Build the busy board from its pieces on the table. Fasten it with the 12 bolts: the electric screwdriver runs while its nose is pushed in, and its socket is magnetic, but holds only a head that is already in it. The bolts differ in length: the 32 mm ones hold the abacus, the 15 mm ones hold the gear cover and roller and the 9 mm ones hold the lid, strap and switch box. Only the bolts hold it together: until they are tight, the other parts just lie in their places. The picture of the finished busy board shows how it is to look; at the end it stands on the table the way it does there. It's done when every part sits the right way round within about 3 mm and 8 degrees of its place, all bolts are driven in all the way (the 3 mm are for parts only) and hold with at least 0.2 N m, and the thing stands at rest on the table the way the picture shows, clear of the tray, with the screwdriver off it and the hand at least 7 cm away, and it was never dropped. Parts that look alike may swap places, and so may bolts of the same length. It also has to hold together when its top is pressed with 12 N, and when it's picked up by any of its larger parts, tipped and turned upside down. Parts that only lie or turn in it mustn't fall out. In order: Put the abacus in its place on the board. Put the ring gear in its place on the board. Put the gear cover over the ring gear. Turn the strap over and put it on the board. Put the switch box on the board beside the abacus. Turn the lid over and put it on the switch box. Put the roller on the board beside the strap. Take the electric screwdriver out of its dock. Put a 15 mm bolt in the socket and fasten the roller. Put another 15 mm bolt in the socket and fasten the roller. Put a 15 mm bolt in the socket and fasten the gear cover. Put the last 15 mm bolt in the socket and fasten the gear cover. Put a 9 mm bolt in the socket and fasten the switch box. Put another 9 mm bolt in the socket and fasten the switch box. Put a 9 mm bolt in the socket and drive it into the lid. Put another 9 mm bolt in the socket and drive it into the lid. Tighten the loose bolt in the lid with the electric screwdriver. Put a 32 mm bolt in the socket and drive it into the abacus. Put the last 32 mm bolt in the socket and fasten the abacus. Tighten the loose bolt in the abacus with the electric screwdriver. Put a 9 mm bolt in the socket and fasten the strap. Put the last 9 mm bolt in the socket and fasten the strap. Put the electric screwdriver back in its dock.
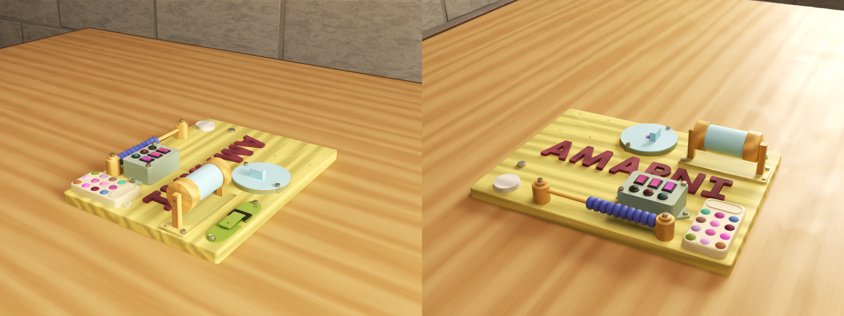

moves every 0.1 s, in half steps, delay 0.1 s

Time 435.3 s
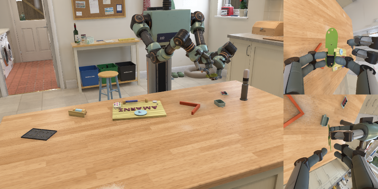C520 R591592597566575504563442553017t500482645i512516647m488516646e525585659 L594608604438558447434425495019t500518629i512482630m488482630e609601706

Li500503499
Lt500496498
Lm500503499
hold
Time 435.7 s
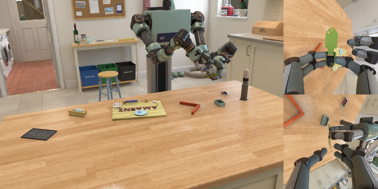C520 R591592597566575504563442553017t500482645i512516647m488516646e525585659 L594608604438558447434425495019t500518629i512482630m488482631e609601706

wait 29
Lt500497499
hold
hold
hold
Lt500496498
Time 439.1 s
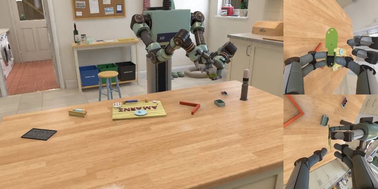C520 R591592597566575504563442553017t500482645i512516647m488516646e525585659 L594608604438558447434425495019t500518629i512482630m488482631e609601706

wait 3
R503504503
R512516501498498499500
R520526501498496499500
R523530500498496499500
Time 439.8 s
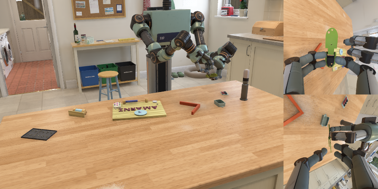C520 R592594597566575505562443554017t500482645i512516647m488516646e525585660 L594608604438558447434425495019t500518629i512482630m488482631e609601706

R522528502
R520522503498498499500
R514514504
hold
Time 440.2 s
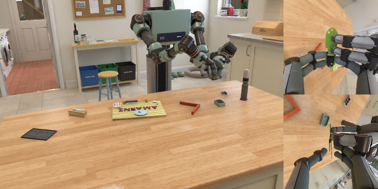C520 R597600597566575505560443556017t500482645i512516647m488516646e527585661 L594608604438558447434425495019t500518629i512482630m488482631e609601706

R499500502
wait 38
Rt500504500i500495500m500496500
hold
Rt500504500i500495500m500496500
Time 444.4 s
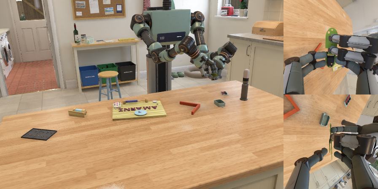C520 R598601597566575505561443556014t500484645i512514647m488515646e528585661 L594608604438558447434425495019t500518629i512482630m488482631e609601706

Rt500504500i500495500m500495500
Rt500504500i500495500
Rt500504500i500495500m500495500
Rt500502500i500499499m500495500 Li500504498
Rt500501500i500498499m500499500
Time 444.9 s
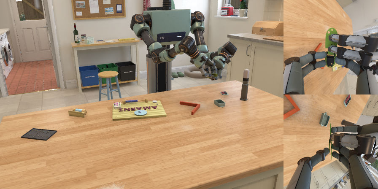C520 R598601597566575505561443556004t500489646i512509647m488509647e528585661 L594608604438558447434425495019t500518629i512482630m488482631e609601706

Rt500505497i500494497m500497498
Rt500510495i500490496m500494496
Rt500513494i500488496m500491496
Rm500491496
Ri500489496
hold
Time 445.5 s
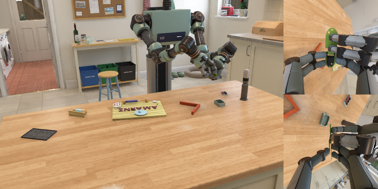C520 R598601597566575505561443556001t500490645i512508647m488508646e528585661 L594608604438558447434425495019t500518629i512482630m488482631e609601706

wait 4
Ri500489495 Lt500497499i500503499
Lt500499500i500501500m500501500
Lt500501500i500499500m500499500
Lt500502500i500497500m500498500
Lt500504500i500496500m500496500
Lt500505500i500495500m500495500
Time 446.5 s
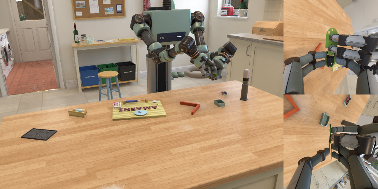C520 R598601597566575505561443556001t500490645i512508647m488508646e528585661 L594608604438558447434425495020t500519629i512482631m488481631e609601706

Lt500508500i500493500m500493500
Lt500506500i500495500m500495500
hold
hold
